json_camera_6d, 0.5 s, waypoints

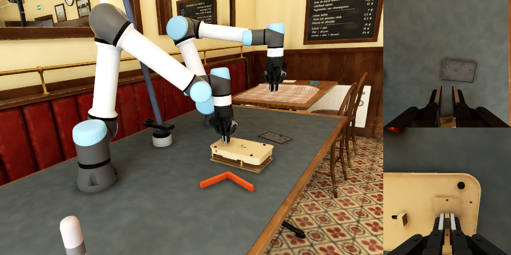R 148 45 1129, 12 95 28, -78 -9 61, 7. L 416 -207 1316, 6 94 32, 65 21 -73, 16. Camera 1257, -6 -95 -32
{"right": {"position": [0.148, 0.045, 1.129], "rotation": [-0.610, 0.293, -0.736, -0.784, -0.089, 0.615], "gripper": 0.007}, "left": {"position": [0.416, -0.207, 1.316], "rotation": [0.756, -0.253, 0.604, 0.652, 0.207, -0.729], "gripper": 0.016}}

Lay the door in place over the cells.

{"right": {"position": [0.144, 0.047, 1.129], "rotation": [-0.610, 0.293, -0.736, -0.785, -0.095, 0.613], "gripper": 0.000}, "left": {"position": [0.416, -0.207, 1.316], "rotation": [0.756, -0.253, 0.604, 0.652, 0.207, -0.729], "gripper": 0.016}}
